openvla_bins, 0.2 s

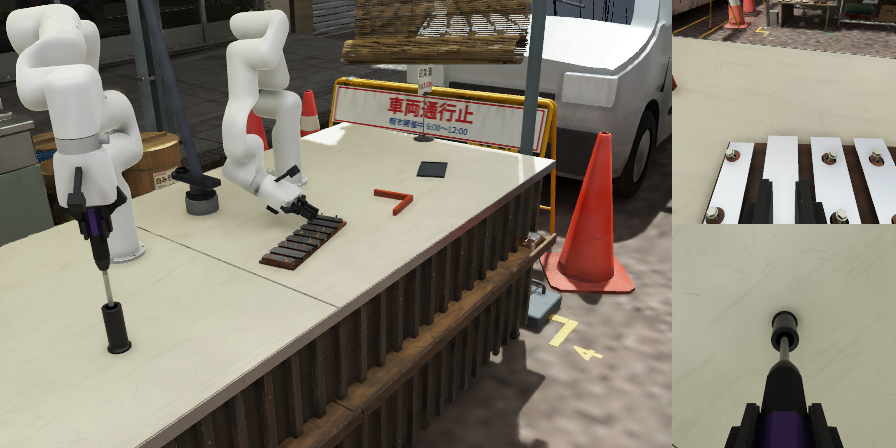R -455 1 1202, 3 91 41, -99 9 -13, 28. L -80 -36 1818, 85 49 -20, -41 39 -83, 13. Camera 757, -3 -91 -41

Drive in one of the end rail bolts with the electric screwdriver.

130 111 123 127 123 125 0 128 128 128 128 128 128 38
